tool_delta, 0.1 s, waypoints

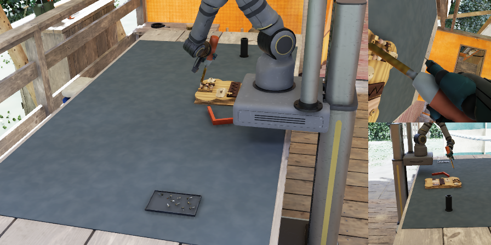R 114 628 1769, 75 57 33, -33 -10 94, 0, tips 57 79 66, 18 27 69, 4 20 58. Base. Camera 831, -2 46 89, 100 4 0

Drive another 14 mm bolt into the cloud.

R490583544525488505500t498500502i500499492m501504493 B500500500
